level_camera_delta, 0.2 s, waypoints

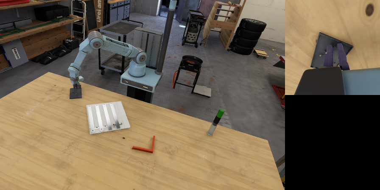R -488 902 1262, -12 99 9, 61 0 79, 12. Base. Camera 1691, 7 58 81, 99 -12 0

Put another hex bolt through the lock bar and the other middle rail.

R511504492504502504500 B500500500
